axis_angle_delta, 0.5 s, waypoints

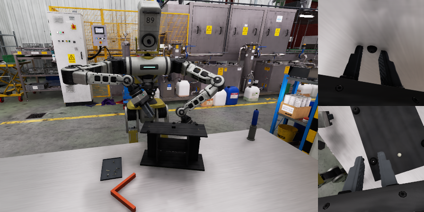R 400 -43 233, 26 51 -82, 89 -46 0, 24. L 356 262 16, 35 46 -82, -79 61 1, 28. Base. Camera 1197 -186 570, -92 21 -34, 22 97 1

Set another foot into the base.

right position: 0.0 0.0 0.0
left position: 0.0 0.0 -0.2; rotation: 0.01 -0.25 -0.97 0.6; gripper: 2.6
base: 0.0 0.0 0.0
